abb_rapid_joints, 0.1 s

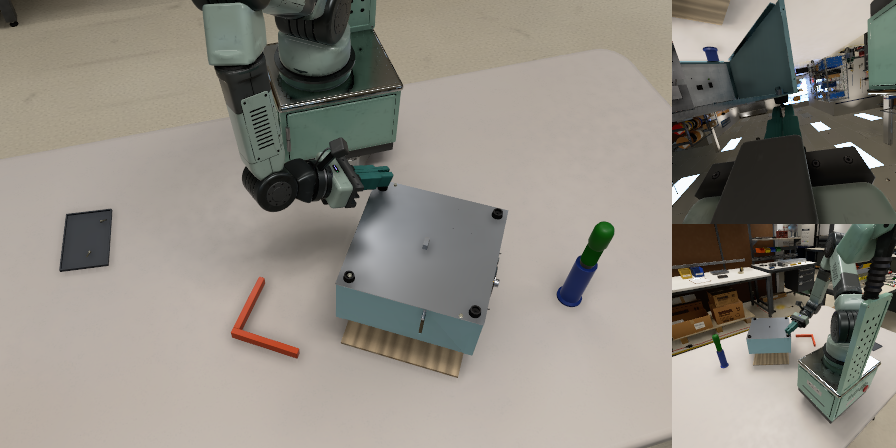R joints 38 46 15 125 47 68 16, 312 13 226, -14 93 -34, -99 -14 0, 5. Camera 1046 -285 1085, -60 17 -78, 27 96 0
MoveAbsJ [38.4,45.7,14.9,124.9,47.0,68.2,15.8], vmax, fine, tool0;
g_MoveTo 4.6;

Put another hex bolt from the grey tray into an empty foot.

MoveAbsJ [38.6,46.1,15.0,124.8,47.1,68.3,15.4], vmax, fine, tool0;
g_MoveTo 0.3;
